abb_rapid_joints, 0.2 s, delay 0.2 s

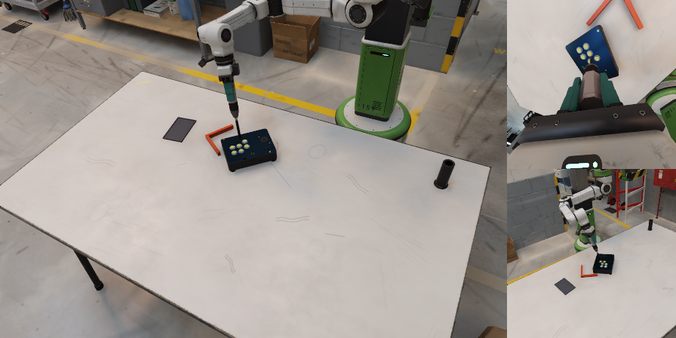R joints 101 83 -88 88 -84 83 50, 667 -378 1017, 20 19 -96, -87 -41 -26, 33. Torso joints 458. Base. Camera 1655 349 1897, -57 -39 -73, -48 87 -9
MoveAbsJ [101.1,82.6,-87.9,88.0,-84.2,83.1,50.4], vmax, fine, tool0;
g_MoveTo 33.2;
Set_torso [457.8];
Set_base [0.0,0.0,0.0];

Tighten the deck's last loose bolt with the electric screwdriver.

MoveAbsJ [94.2,87.5,-89.1,101.3,-88.0,85.5,89.2], vmax, fine, tool0;
g_MoveTo 0.2;
Set_torso [462.0];
